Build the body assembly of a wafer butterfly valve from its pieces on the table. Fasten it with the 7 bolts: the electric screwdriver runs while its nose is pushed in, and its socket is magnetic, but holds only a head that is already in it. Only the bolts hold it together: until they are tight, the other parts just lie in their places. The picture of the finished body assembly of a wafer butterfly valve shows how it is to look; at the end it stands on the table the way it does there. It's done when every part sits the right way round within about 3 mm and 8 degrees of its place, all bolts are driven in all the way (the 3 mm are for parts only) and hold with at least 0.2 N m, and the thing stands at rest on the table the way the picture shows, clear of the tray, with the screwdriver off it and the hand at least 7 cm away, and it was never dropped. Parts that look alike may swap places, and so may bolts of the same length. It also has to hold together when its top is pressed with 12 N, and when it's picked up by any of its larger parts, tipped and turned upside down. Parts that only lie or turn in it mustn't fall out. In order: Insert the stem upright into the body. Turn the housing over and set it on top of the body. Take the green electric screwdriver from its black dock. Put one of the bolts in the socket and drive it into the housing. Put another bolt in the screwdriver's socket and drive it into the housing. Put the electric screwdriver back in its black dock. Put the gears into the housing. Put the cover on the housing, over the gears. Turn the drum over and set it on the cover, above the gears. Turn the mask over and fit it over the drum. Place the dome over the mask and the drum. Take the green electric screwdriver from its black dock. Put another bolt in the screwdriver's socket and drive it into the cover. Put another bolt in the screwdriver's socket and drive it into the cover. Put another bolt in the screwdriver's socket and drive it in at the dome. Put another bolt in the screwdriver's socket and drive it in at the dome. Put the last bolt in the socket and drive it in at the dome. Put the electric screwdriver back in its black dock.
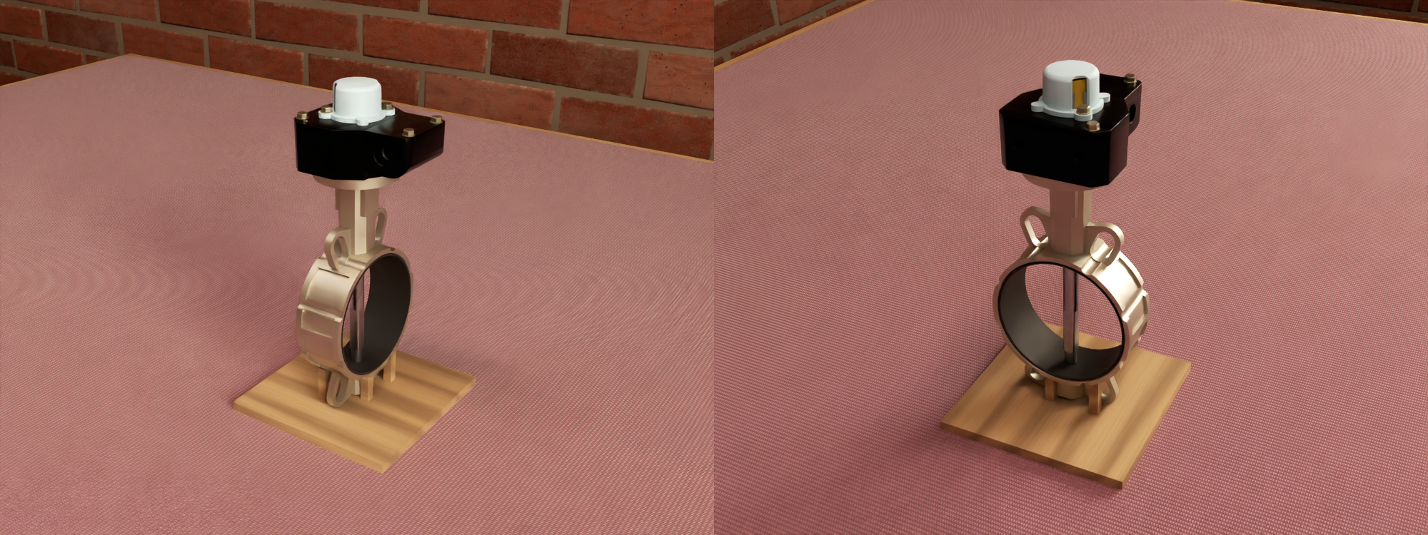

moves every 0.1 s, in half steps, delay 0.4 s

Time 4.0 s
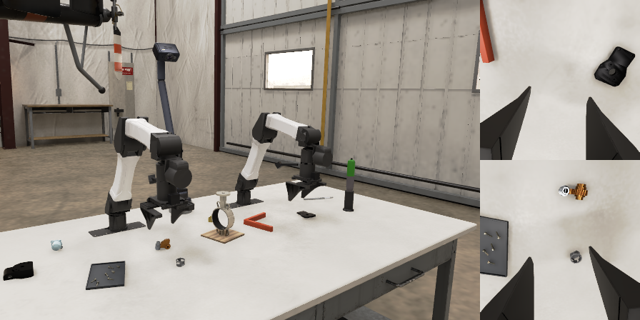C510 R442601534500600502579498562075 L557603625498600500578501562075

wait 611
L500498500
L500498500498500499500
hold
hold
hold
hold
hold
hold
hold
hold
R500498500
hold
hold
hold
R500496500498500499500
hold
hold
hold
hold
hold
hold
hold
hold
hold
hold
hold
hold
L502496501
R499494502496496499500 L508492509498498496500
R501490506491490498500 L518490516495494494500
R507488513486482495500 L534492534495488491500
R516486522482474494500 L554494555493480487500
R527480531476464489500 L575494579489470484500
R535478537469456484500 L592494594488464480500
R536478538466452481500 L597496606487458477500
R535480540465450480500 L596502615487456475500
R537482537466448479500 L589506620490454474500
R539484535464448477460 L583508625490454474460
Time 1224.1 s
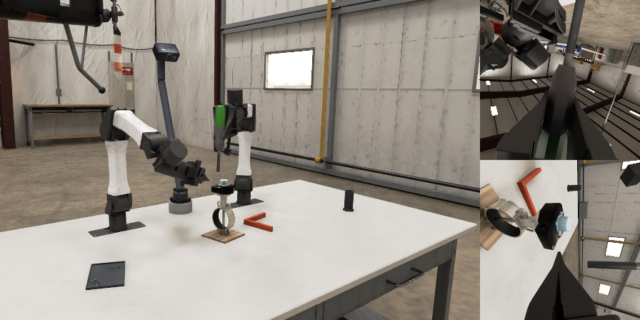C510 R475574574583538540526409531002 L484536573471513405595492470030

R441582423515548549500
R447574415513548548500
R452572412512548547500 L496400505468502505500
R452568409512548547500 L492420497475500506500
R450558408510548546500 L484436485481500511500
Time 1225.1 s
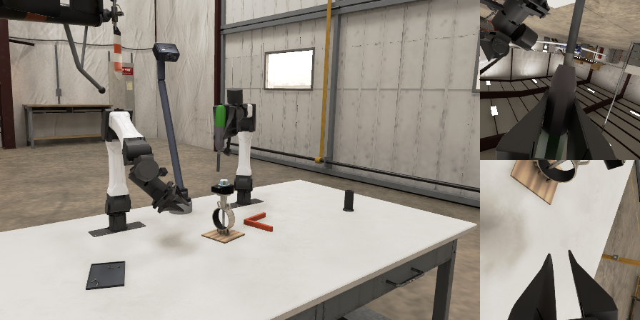C510 R458592550572569508569428500023 L483536573471513405595492470030

R420560420511548544500 L411500396499488557500
R415558424513548545500 L407506398497486559500
R411556428513548545500 L406510402498484562500
R408554433512548547500 L407512408496482560500
R403554439510548546500 L414506415495482559500
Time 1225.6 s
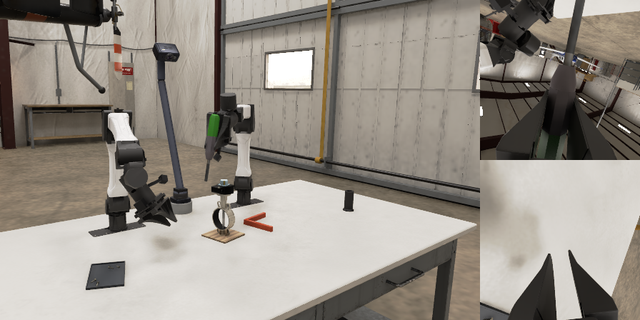C510 R450601536556583495580445479023 L475545563470520407595508471030

R397554447512546547500 L424492425491482554500
R389554454513546545500 L439470435486484547500
R385556459513546545500 L455444444479486540500
R387550466511542544500 L468418453
R397542473509538540500
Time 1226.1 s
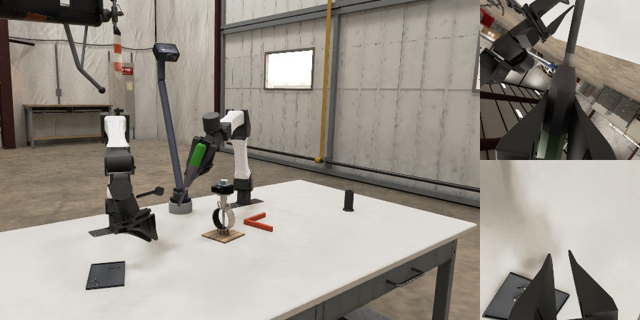C510 R436610524534593489582465456023 L460566550472531409592534483030

R418530479509532535500 L483392464466494521500
R439520483
R460512486504516518500
hold
hold
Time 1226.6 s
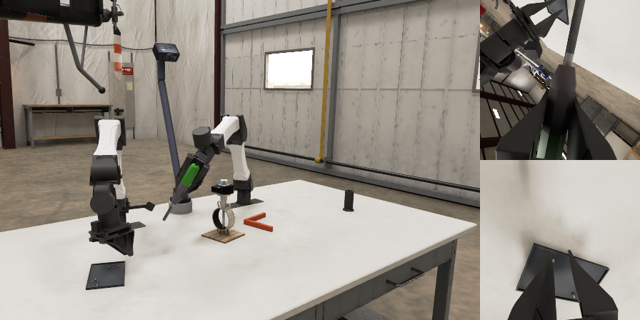C510 R419619518510599490575486435023 L454577545474535410588547493030

hold
R491502493502506504500
hold
hold
R493504492
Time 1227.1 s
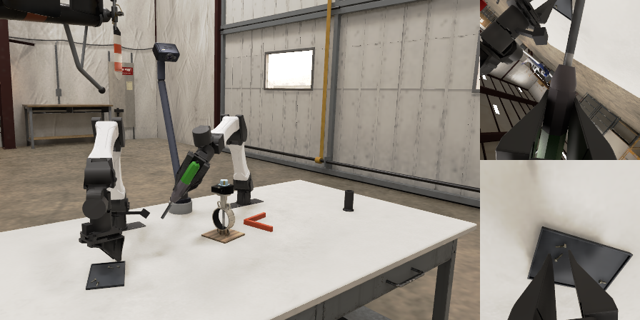C510 R412621516499600492570494429023 L454575544474533409587549493030

hold
hold
hold
hold
hold
hold
hold
hold
hold
L485408473
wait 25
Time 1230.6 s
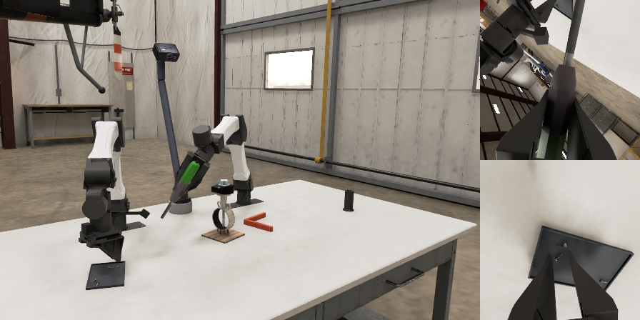C510 R412621516499600492570495429023 L453575544474533409587549493030

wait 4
R499506494502502501500
R505508494503498500500
R509518492504498501500
R509528492507498501500
R509534489509498502500
R507534491509498502500
R506530489
R506524489504498501500
R506516489
R506512489
hold
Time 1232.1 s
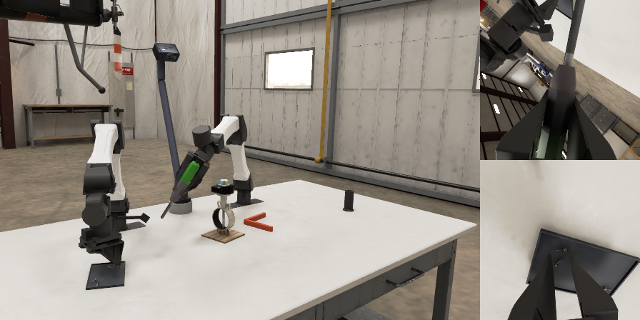C510 R412625516498600496570498429023 L453575544474533409587549493030

hold
hold
hold
hold
hold
hold
hold
hold
R506512489
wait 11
R506512489500498500486
hold
hold
hold
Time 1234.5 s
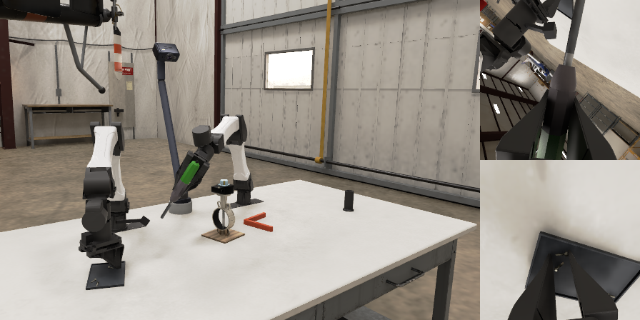C510 R412627516498600498570500429023 L453575544474533409587549493030

R506512492502498501494
hold
hold
R505512494
hold
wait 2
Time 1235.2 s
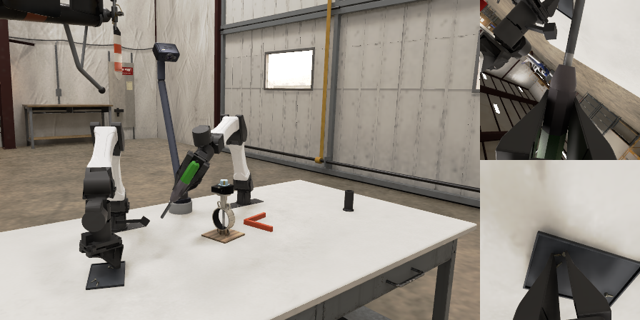C510 R413627516498600498571500429015 L453574544474533409587549493030

hold
hold
R504512495
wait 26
R504504495499498502500
R502486494497496500500
R499478494494490501500
R498484496499482502500
R498490496502470504500
R499492492502458504500
R499496489504448505500
R496504492505442506500
R495508496508438506500
R492506497508436506500
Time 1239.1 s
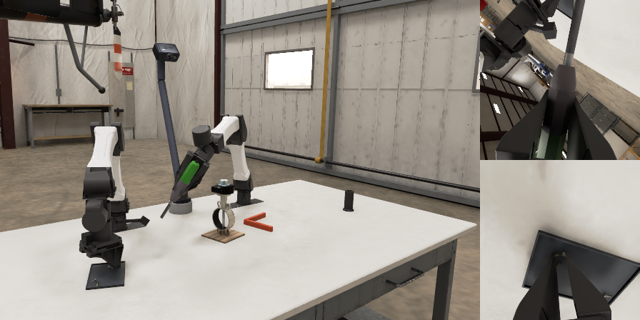C510 R412626516498600498573500432015 L453574544474533409587549493030

R492504497506434505500
R494502495504434505500
R496504495504434505500
R496504495505434504500
R499506492505434504500
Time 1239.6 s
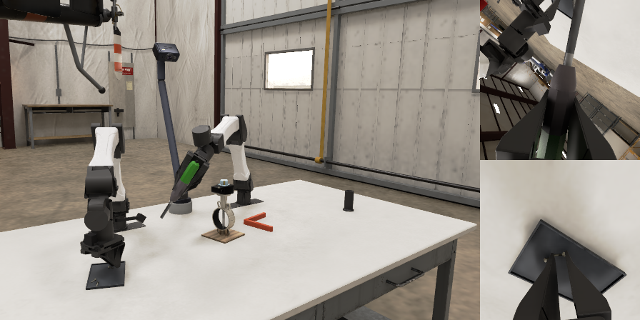C510 R413625514498600497589501454015 L453574544474533409587549493030

R497506490505434504500
R499504492506434502500
R501504493504432501500
R502504491506432499500
R503504492504432498500
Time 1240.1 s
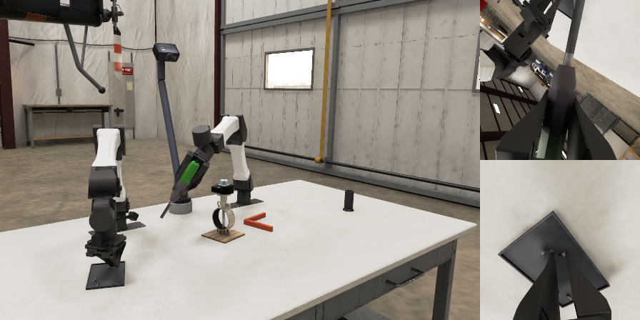C510 R413624512498600497599501485015 L453574544474533409587549493030

R505506491504434498500
R505506491504434498500
R505506491504434498500
R505508486504434498500
R504514488504438498500
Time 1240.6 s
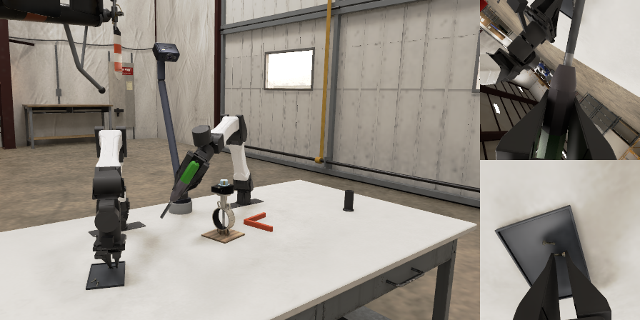C510 R413624511498600497598502518015 L453574544474533409587549493030

R504522495506446499500
R502530501506458499500
R502532504
R504532505
hold
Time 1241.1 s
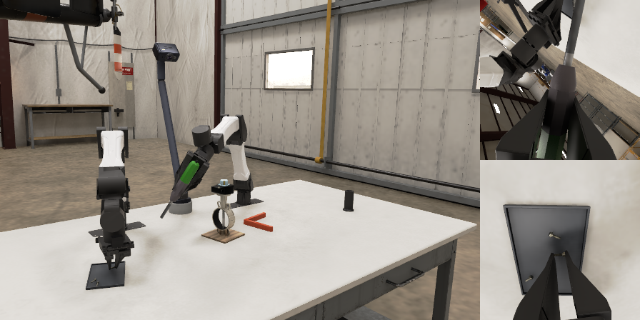C510 R412624509499600496587502549015 L453574544474533409587549493030

R505526506506492499514
R506522505506494499509
hold
hold
hold
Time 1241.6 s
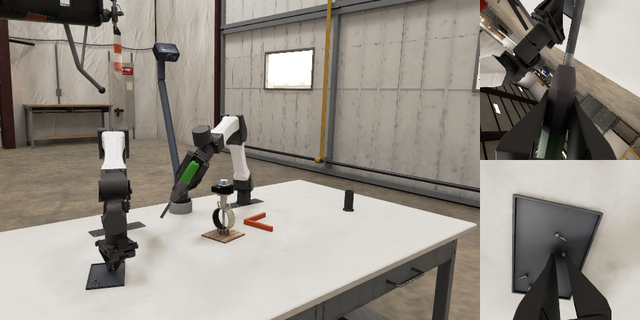C510 R412626509499600497579502562015 L453574544474533409587549493030

hold
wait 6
R506516505
R506500505501498498500
R505482504496498499500
R505468504491500498500
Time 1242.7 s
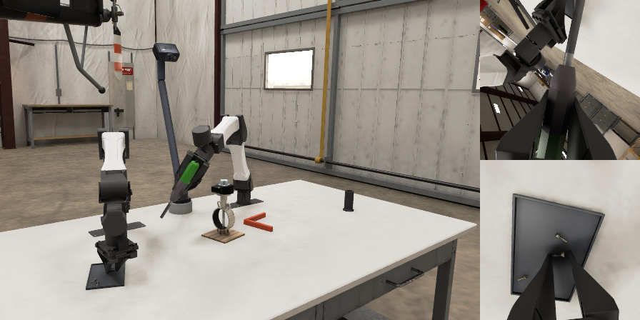C510 R412626509499600497578502562024 L453574544474533409587549493030

R502458504490500497500
R502452504488500496500
R503452502488500496500
R503464502490500497500
hold
R501488508
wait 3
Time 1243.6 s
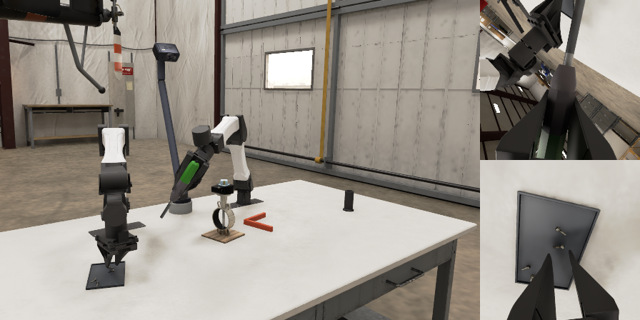C510 R412621508501600492578504562024 L453574544474533409587549493030

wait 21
R502488504497500498490
R502488504497508498500
R502488504497522498500
R502488504496546495500
R502488504498574493500
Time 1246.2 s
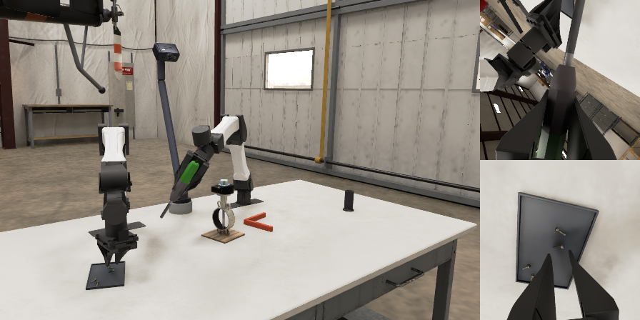C510 R412621509501600492578504562024 L453574544474532409587549492030

R502488504497604490500
R499488502499630489500
R500488500498648486500
R504488498498656486500
R507488498498654486500
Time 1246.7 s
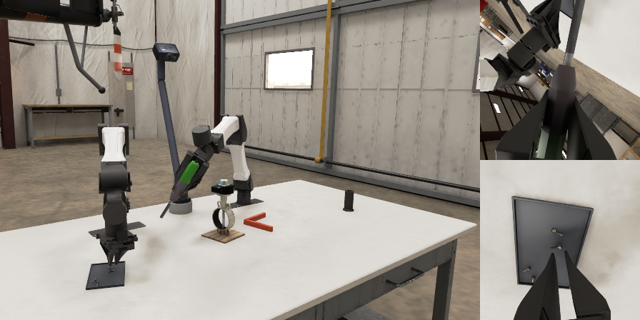C510 R412621509501600492585504553014 L453574544474532409587549492030

R511488499498644486500
R511484496494620488500
R509484492493596489500
R509482489493566492500
hold
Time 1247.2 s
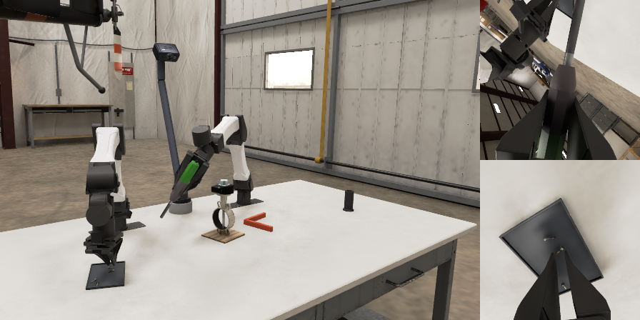C510 R411621510500600493599499485014 L453574544474532409587549492030

R506486489494526495500
hold
hold
hold
hold
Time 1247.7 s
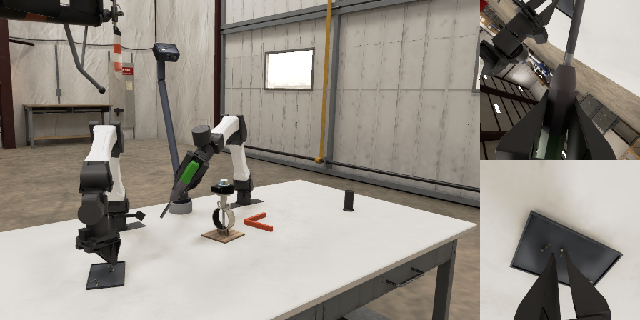C510 R412621510500600494578496438014 L453574544474532409587549492030

hold
hold
hold
hold
hold
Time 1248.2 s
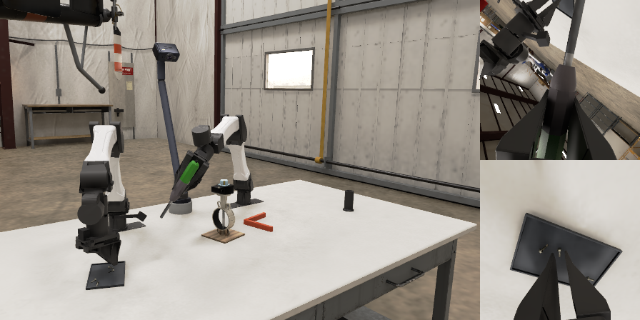C510 R412621510500600493575496434014 L453574544474532409587549492030

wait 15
R498494499497506498500
R493510502503508500500
R490518500507514501500
R489518491506522499500
R487520485506530499500
R485526481507536501500
R486530479507534501500
R488528480507528501500
R492526484507522501500
R494520488
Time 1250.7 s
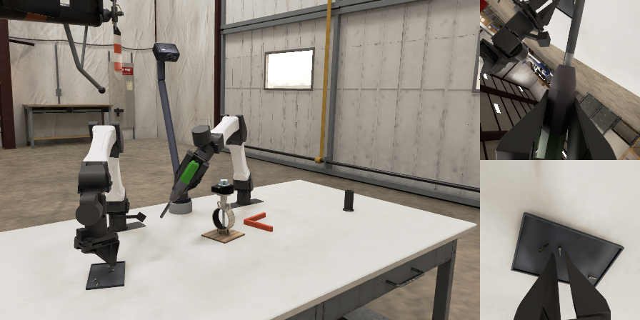C510 R411622509499600494571497430014 L453574544474532409587549492030

R496516492504510501500
R495514494
R495512494
hold
hold
